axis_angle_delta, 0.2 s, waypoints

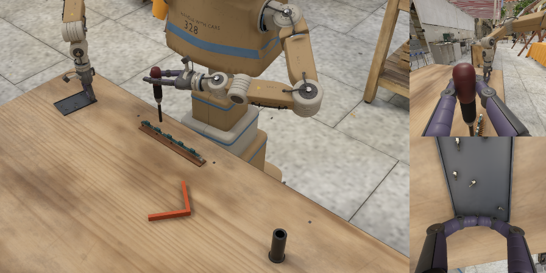R 337 -419 2, 0 0 -100, -44 -90 0, 0, tips 0 -8 130, 0 6 131. L 355 -34 275, 14 -99 -9, -99 -14 2, 13, tips 0 -8 150, 0 -38 157. Base. Camera 1352 844 1178, -61 -42 -67, -56 83 -1

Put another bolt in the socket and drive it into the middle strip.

right position: 0.0 0.1 0.7; rotation: 0.27 -0.48 -0.83 0.9; thumb: 0.0 0.3 -0.2; index: 0.0 -0.4 -0.2
left position: 0.0 0.0 0.0; rotation: 0.55 -0.84 0.04 0.1; gripper: 0.0; thumb: 0.8 -4.8 -3.9; index: -0.8 6.2 -1.7
